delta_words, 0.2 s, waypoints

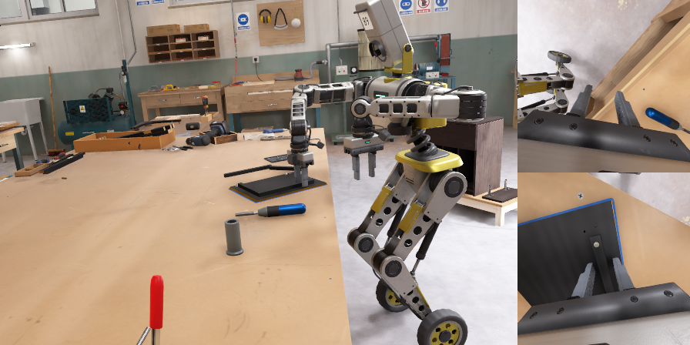R 122 498 1664, 0 100 0, 48 0 -88, 34. L 295 399 1365, 0 100 0, -94 1 -34, 42. Base. Camera 521, -2 26 97, 100 8 0

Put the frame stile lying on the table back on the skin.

R up 6 L right 0 B500500500
